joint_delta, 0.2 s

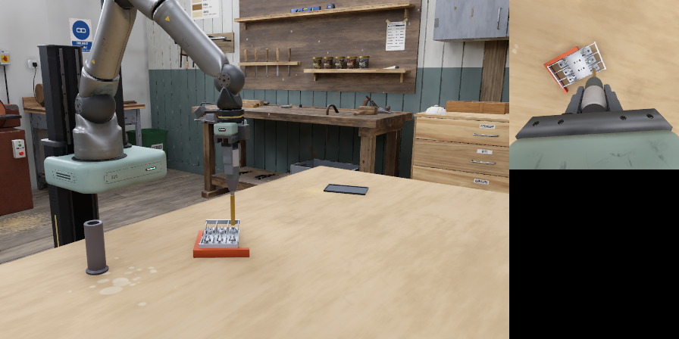R joints 11 30 22 108 -16 43 2, 529 63 182, 2 1 -100, -31 95 0, 36. Torso joints 536. Base. Camera 1267 -806 430, -59 77 -22, 79 61 0

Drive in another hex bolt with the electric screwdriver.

R498499500500501501502464 B500500500
